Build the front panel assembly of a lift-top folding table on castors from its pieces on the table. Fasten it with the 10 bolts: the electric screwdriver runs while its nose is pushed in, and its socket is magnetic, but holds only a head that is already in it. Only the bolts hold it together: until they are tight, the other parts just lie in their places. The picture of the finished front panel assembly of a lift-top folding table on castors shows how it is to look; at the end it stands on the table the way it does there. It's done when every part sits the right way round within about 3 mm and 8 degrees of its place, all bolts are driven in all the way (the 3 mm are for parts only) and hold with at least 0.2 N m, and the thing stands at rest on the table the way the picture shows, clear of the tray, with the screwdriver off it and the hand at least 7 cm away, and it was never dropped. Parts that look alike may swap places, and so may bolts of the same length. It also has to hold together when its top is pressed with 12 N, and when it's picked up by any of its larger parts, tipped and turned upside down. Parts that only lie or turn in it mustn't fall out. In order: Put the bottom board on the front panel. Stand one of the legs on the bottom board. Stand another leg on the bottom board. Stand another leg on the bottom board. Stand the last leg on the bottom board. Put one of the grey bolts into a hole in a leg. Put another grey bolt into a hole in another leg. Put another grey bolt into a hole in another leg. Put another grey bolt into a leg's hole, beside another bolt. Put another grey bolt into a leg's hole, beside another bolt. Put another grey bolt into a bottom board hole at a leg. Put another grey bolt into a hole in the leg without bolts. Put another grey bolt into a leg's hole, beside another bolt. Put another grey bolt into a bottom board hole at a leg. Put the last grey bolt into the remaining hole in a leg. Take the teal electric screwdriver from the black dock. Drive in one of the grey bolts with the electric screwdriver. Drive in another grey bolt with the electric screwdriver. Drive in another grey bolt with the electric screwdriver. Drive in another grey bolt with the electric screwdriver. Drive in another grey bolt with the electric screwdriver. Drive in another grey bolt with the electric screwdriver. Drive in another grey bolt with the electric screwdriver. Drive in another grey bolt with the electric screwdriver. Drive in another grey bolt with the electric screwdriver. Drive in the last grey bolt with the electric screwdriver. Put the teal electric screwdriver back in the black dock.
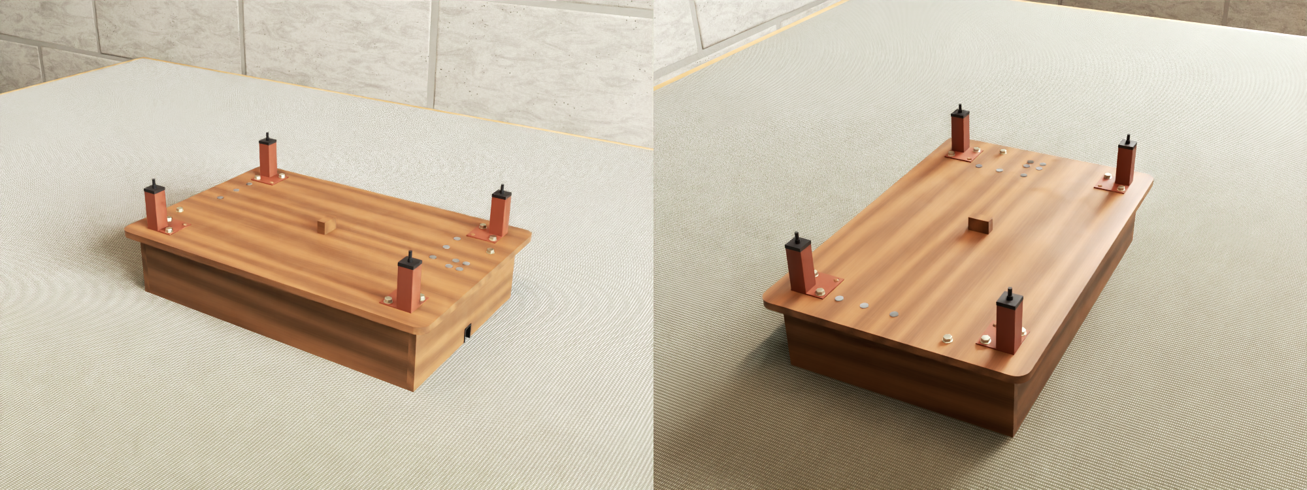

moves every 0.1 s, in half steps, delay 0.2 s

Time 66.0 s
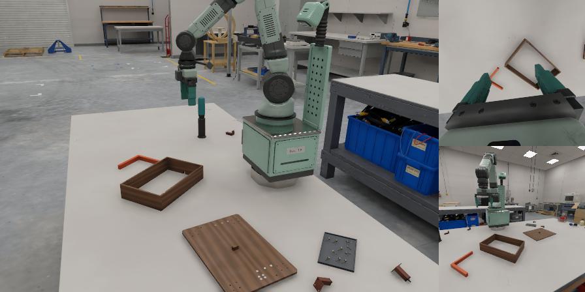C522 R470588584500600500535500406094e535480580

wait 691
R505502487
R510504469
R515506450
R518506437
R523506424
R527506414500498500500
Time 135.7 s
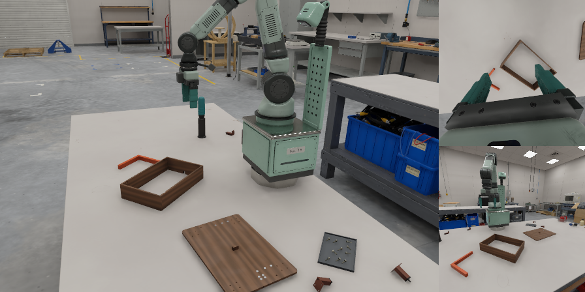C522 R473589574500600500535500406094e537480578

R530504406
R532504405
R531502403498498501500
R530500404498496501500
R530500406499496498500
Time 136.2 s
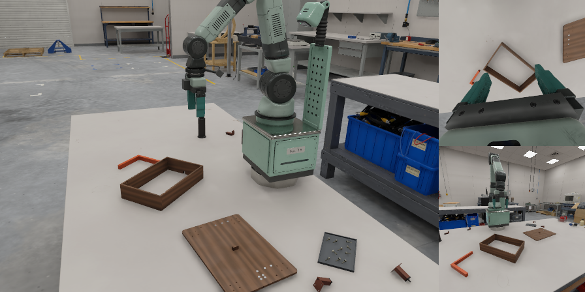C522 R481590549500600500536500407094e539480574

R531502403499496498460
R530506406500496500460
R530506406498498501460
R531510407497498499500
R531514407499496498460
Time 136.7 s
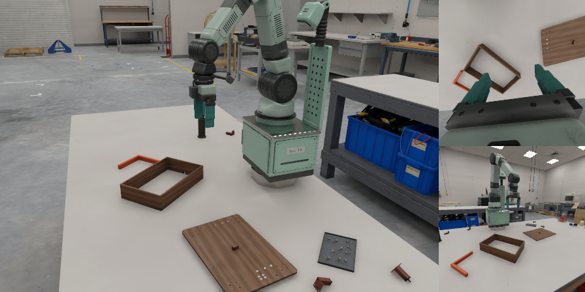C522 R489591523500600500539500408078e536481567

R531520407500496500462
R531524407
R530530410498496501500
R530536410
R526542416500498500500
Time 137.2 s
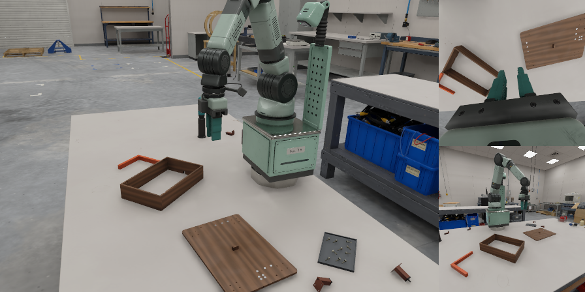C522 R498597498500600500542500409026e528486553

R525550419500496500500
R524558421
R524564426497496499500
R520570432
R519574439498498501500
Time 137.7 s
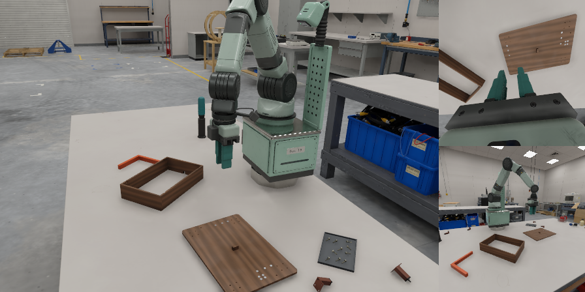C522 R505612476500600501545500411026e522498533

R520580445500496500500
R518580451
R515578454498498501500
R514578457
R511572465
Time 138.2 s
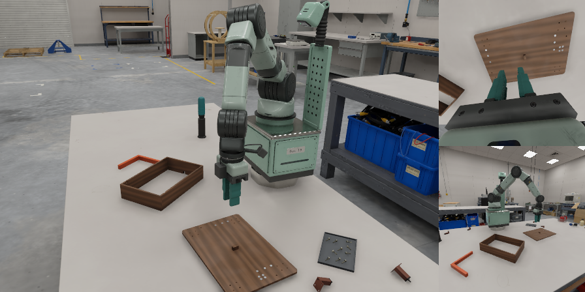C522 R510633461500600501547500412026e520515515

R509564472
R508554479
R506542484
R501532488
R499530494
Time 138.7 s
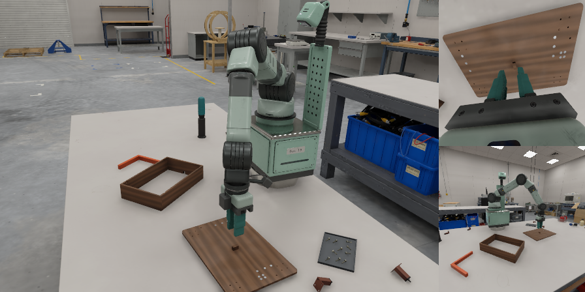C522 R512649454500600500547500412026e520528505

R501524497500498500500
R501520497
R501512497
R500506500
hold
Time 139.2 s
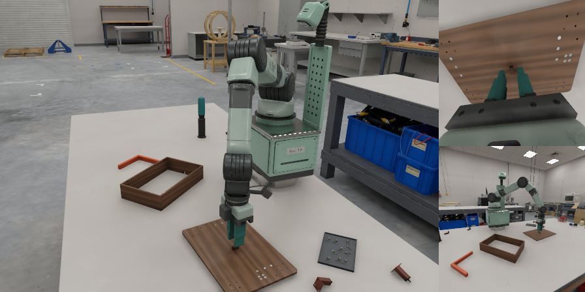C522 R512656453500600500548500412026e520533503

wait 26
R500502500500500500496
R500506500
R500510500
R500512500500500500506
R497512499
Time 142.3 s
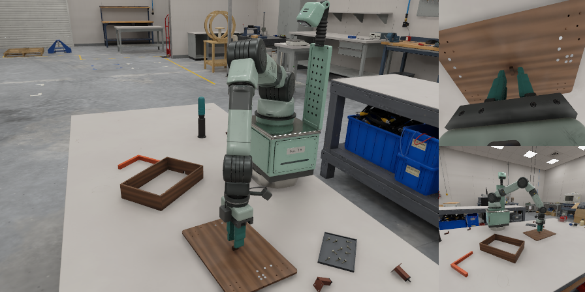C522 R512657453500600500548500412022e520534503

R497510499
R500510500
R500512500
R500510500500502500503
R500506500500502500478
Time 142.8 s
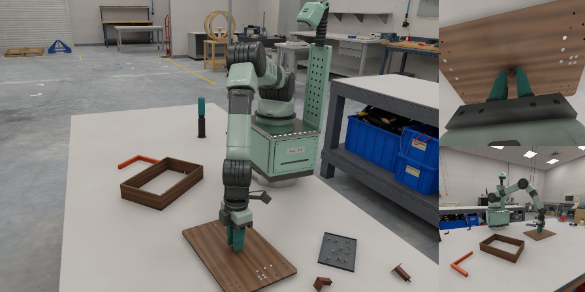C522 R512660452500600500548500412022e520537502

R500504500
hold
hold
hold
hold
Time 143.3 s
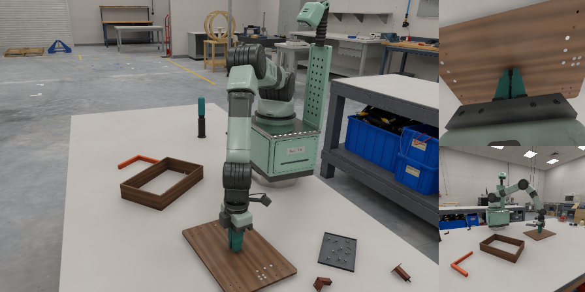C522 R512661452500600500547500412007e520537501

hold
hold
hold
Re515498495
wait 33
R500498500
R499482503
R494464507
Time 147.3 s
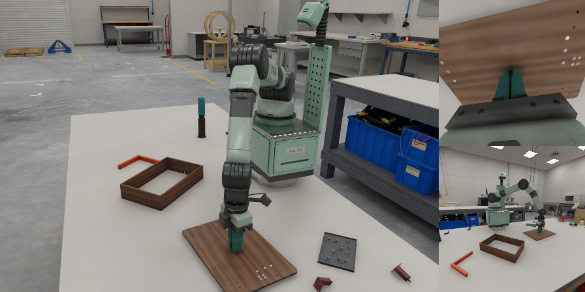C522 R512661452500600500547500412007e521537501

R478450519500496500500
R461446535500492500500
R447450548500482500500
R442460556502472499500
R445470555502468499500
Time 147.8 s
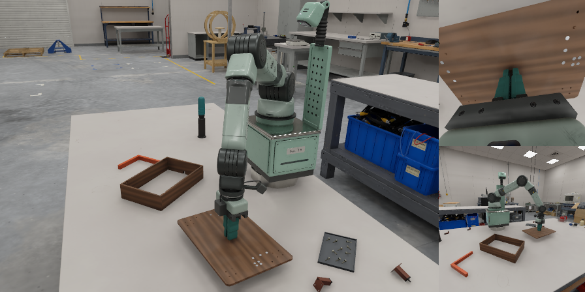C522 R507651457500600500550500413007e519529506

R452478550502464499500
R458484545501462497500
R458486545502462499500
R461488541500464500500
R462490543500464500500
